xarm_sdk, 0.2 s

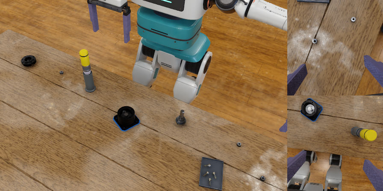R 361 -92 296, 0 0 -100, 0 -100 0, 128. L 384 628 116, 13 -20 -97, -87 -49 -2, 128. Base. Camera 1085 457 945, -58 -33 -74, -49 87 0
right.set_servo_cartesian([361.2, -91.8, 296.2, -180.0, -0.1, -0.1])
right.set_gripper_position(850)
left.set_servo_cartesian([384.4, 628.1, 115.9, -178.9, -13.9, -61.0])
left.set_gripper_position(850)
base.move(0.0, 0.0, 0.0)

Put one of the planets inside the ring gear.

right.set_servo_cartesian([360.9, -92.3, 294.6, -180.0, -0.1, -0.1])
left.set_servo_cartesian([399.3, 621.3, 93.8, -180.9, -11.6, -57.9])
